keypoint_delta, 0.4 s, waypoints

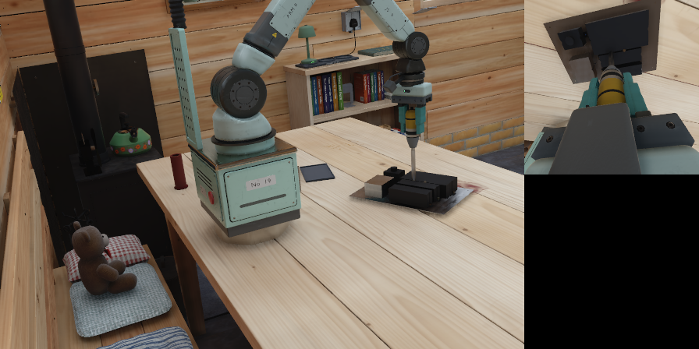R 365 422 1466, -1 100 -1, 74 0 -67, 36. Camera 622, -4 33 94, 99 11 0

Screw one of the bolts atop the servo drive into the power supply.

R500494500525501476473501523
